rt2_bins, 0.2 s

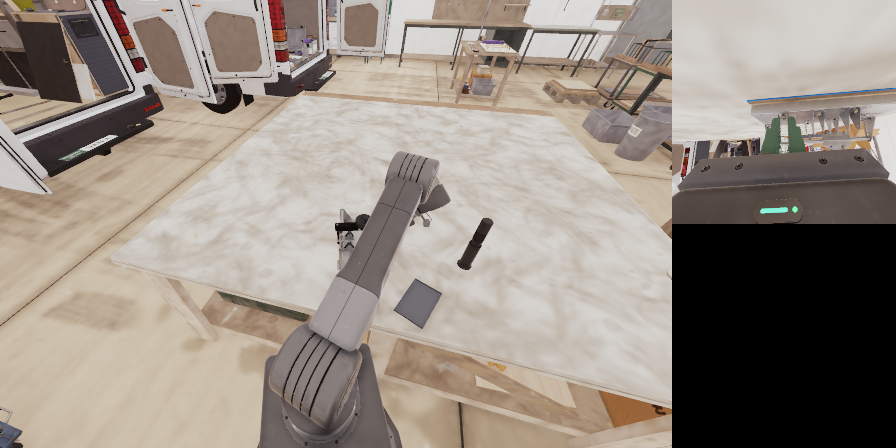R 619 -290 49, 14 77 -62, -98 18 0, 10. Base. Camera -85 -13 736, 72 -10 -68, -13 -99 0

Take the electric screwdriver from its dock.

0 128 127 130 128 128 128 232 128 128 128
